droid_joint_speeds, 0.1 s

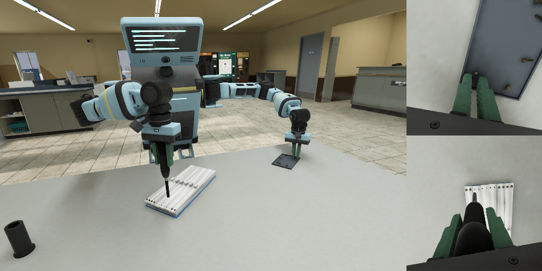R joints 120 14 -77 71 -97 103 92, 597 -71 204, 2 -2 -100, -59 -81 0, 34. L joints 128 93 -117 95 -93 70 -50, 376 605 22, 2 0 -100, -79 -61 -2, 9. Torso joints 370. Base. Camera 1173 -84 474, -92 23 -32, 25 97 -4

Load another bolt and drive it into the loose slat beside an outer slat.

[0.00, 0.00, 0.00, 0.01, 0.00, 0.00, 0.01, 1.00, -0.02, 0.00, -0.01, 0.00, 0.00, -0.03, 0.00, 0.91, 0.000, 0.000, 0.000, 0.00]
